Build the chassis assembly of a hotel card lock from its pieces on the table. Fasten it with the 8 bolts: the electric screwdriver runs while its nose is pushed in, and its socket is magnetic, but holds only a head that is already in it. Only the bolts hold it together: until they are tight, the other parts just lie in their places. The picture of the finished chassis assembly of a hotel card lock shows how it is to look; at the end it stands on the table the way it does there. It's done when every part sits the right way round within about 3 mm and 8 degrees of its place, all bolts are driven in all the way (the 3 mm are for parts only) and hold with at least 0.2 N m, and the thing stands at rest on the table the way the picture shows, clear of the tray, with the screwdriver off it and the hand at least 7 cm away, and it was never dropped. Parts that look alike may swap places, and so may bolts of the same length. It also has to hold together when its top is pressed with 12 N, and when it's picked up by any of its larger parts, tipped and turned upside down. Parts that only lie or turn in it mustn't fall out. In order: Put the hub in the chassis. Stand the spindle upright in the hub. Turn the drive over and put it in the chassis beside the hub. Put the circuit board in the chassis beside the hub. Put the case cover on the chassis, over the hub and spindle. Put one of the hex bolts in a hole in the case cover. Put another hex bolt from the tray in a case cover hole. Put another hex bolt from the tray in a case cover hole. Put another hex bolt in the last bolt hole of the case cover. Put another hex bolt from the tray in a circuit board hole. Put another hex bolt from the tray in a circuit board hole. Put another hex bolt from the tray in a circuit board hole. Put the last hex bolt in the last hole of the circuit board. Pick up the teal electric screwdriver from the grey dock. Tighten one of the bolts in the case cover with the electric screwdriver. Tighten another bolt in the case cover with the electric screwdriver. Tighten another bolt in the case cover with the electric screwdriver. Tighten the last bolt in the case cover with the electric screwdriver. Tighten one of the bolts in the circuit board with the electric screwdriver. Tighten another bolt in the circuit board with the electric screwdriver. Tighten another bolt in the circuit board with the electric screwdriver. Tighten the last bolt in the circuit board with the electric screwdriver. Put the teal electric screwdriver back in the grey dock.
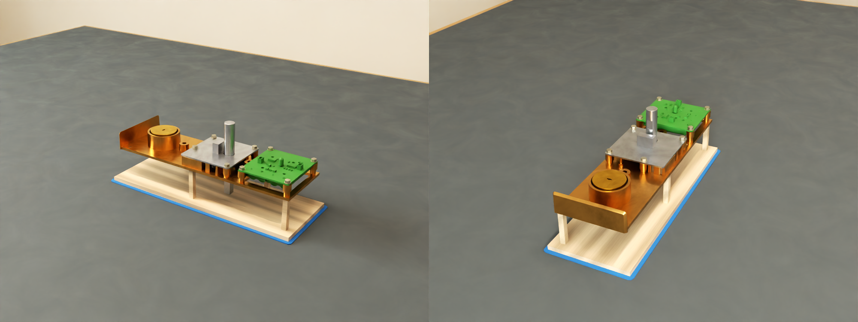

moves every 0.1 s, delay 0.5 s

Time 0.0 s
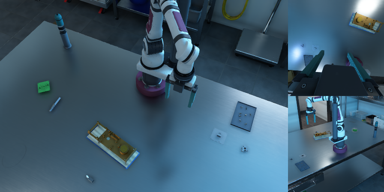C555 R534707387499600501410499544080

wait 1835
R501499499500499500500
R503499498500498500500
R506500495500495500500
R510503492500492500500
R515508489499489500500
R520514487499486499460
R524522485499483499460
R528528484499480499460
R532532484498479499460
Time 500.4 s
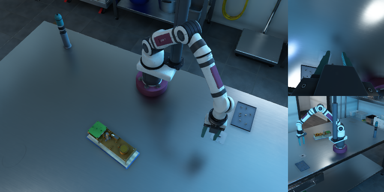C555 R579761380498600500407498536040

R504523504
R501516501
R500509500
R500504500500501500500
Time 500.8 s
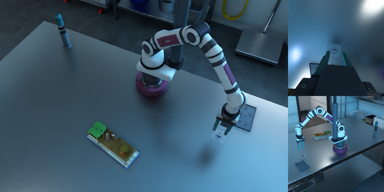C555 R588768388498600500411498546040

hold
R500499500500500500500
hold
R500500500
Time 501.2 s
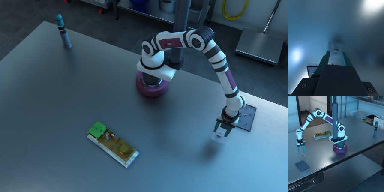C555 R590777389499600501411499547040

hold
hold
hold
hold
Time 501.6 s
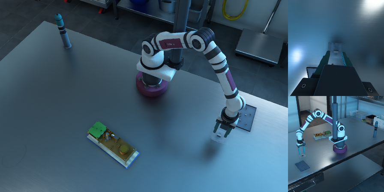C555 R590777389499600501412499547040

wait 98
R500500500500500500488
R500502500
R500504500
R500507500
R499509499
R499510500
R500509500
R501506500
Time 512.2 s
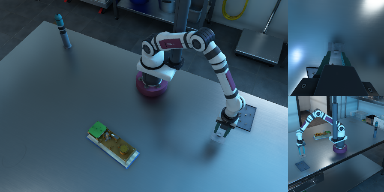C555 R590778389499600501412499547028

R501504500
hold
hold
hold
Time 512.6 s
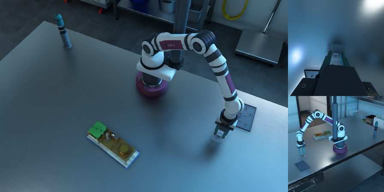C555 R590782389499600501412499547028

R500500500500500500472
hold
hold
hold
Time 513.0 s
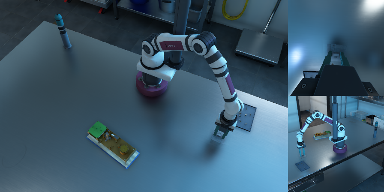C555 R590783389499600501412499547028

hold
hold
hold
hold
hold
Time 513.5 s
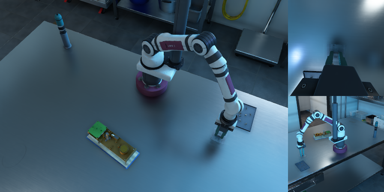C555 R590783389499600501412499547017

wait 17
R500499500
R500497500
R499491500
R499482500
R499471499
R498462499500499500500
R494459495500498500500
R488462491501496501500
R481470485501493501500
R475477481500491501500
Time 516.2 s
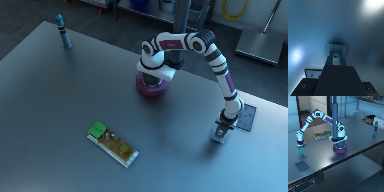C555 R590776389499600500412499547017

R468485476500488500500
R460493472500486501500
R453497471500485501500
R450499473499485501500
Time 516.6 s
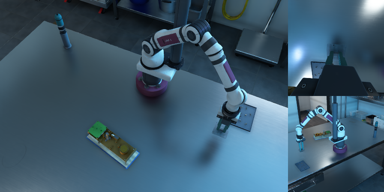C555 R586761386500600501410499543017

R449500477499484501500
R449501481499484501500
R449501485500484501500
R449501487500484501500
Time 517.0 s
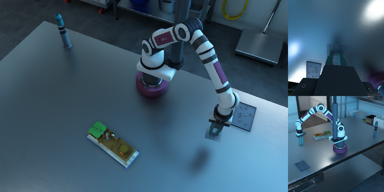C555 R570756375500600501403499524017

R448500489500485501500
R446500491499485501500
R446501494499484502500
R447502497500484502500
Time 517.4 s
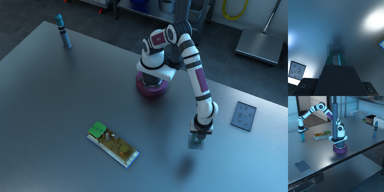C555 R549756367500600500400500502017

R447502500500484501500
R447500503500484501500
R446499505500484501500
R447498507500484502500
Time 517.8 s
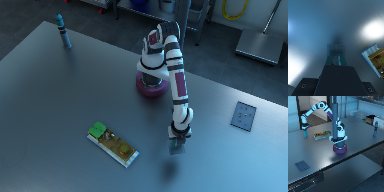C555 R530756363500600500402500482017

R448499511500484501500
R449500514500484501500
R451501517500485502500
R452501519501485502500
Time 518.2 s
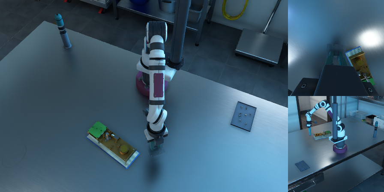C555 R506756364500600499409500458017

R457501519501485501500
R462502519501487501500
R470503516500489501500
R476502513500492501500
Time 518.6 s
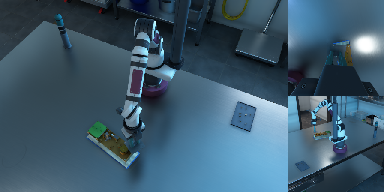C555 R485756369500600499421499439017

R484502509500495501500
R490502506500497501500
hold
hold
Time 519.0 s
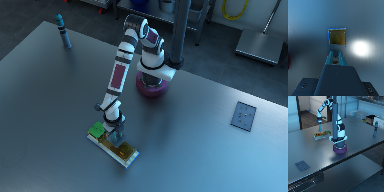C555 R469757377500600499434499425017

R500500500
hold
hold
hold
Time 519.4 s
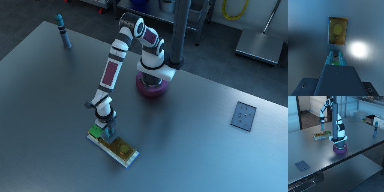C555 R464758380499600499438498422017

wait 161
R500501500503499498500
R499501499506499495500
R498502499509500492500
R498502499511500492500
R499502499510500492500
R500501499508500493500
R500501500506500495500
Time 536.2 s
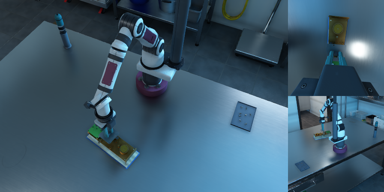C555 R464758380502600503438504421017

R500502500
hold
hold
R500500501
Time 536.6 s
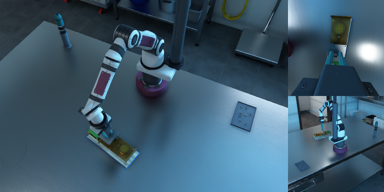C555 R464758379513598517440522423017

R501500501
R501500501498500502500
R501500500495500504500
R501500500493500506500
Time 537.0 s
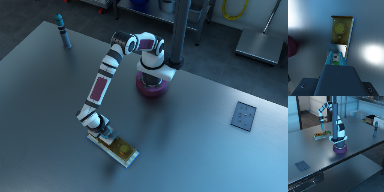C555 R464759379515597520440525424017

R501501500492500507500
R500501500491500507500
R500501500492500506500
R500502500493500505500
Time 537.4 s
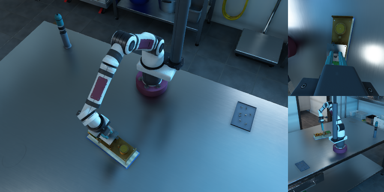C555 R464759380512598516440520423017

R500503500495500504500
R500504500497500502500
R500505500
R500505500
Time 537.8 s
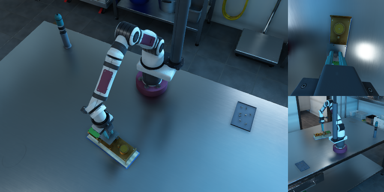C555 R464760380503600504438505421017

R500505500
R500506500
R500506501
R500506501
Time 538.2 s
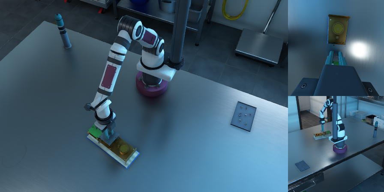C555 R464762380499600499438499421017

R500506500
R500506500
R500505500
R500505500
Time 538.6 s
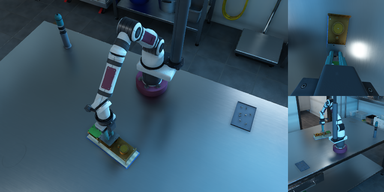C555 R464764380499600500438499421017

R500505499
R500505499
R499504500
hold
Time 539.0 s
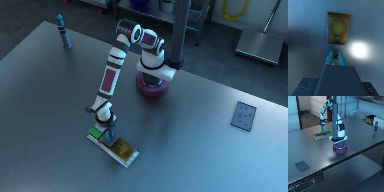C555 R464766380499600500438499421017

hold
hold
hold
hold
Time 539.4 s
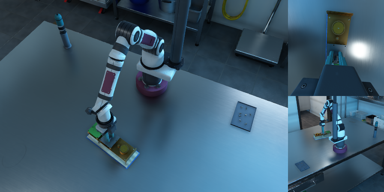C555 R464768380499600500438499421017

hold
hold
hold
hold
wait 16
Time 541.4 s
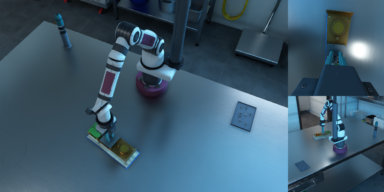C555 R464769380499600499438499421017

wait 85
R500501500500500500515
R500501500500500500507
hold
hold
hold
hold
hold
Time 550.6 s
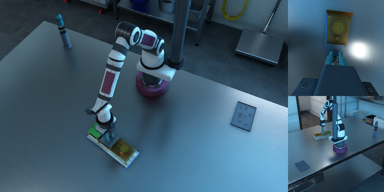C555 R464769380499600499438499421018

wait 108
R500499500
R500498500
R500496500
R501492500
R502488499
R506485496500498500500
R512484491500497500500
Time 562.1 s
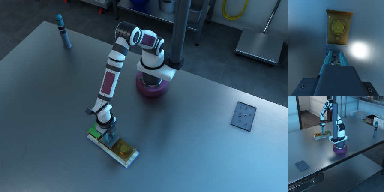C555 R464769380499600499438499421024

R521488486500495500500
R529493482500492500500
R538499480500490500500
R544503479500489499500
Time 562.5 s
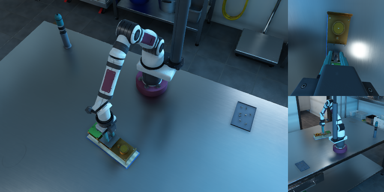C555 R465764379499600499439499421024

R548505481500488499500
R549506483499488499496
R550506486499488499500
R551506488500488499500
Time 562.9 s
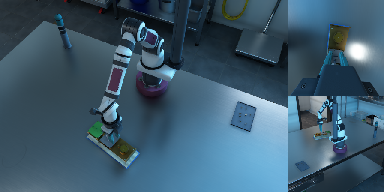C555 R474760373499600499446499416024

R551506490500489499500
R551505492499489499500
R553505495499488499500
R554505498500488499500
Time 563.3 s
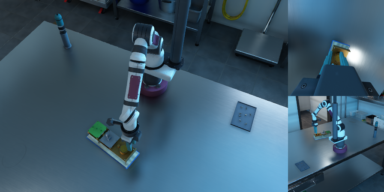C555 R496763366498600499463499407020

R555505500500488498500
R555504502500488498500
R555504506500488499500
R554505509499488499500
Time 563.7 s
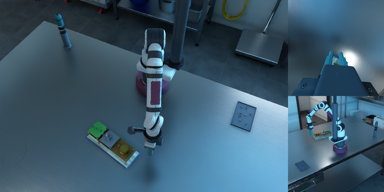C555 R518765363498600499479499402020

R554505512500488498500
R554505514500489498500
R553505517500489499500
R552505520500488499500
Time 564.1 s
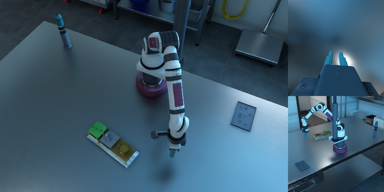C555 R537766364499600499494499400020

R551505524500488499500
R549506526500488499500
R548506529501488499500
R547506531501488498500
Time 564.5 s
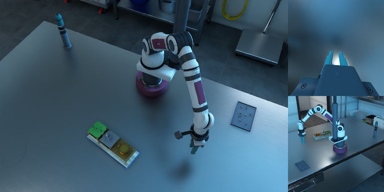C555 R559768369499600499510499401020

R547505533500488498500
R546505535500489499500
R543506538501489499500
R540506541501488499500
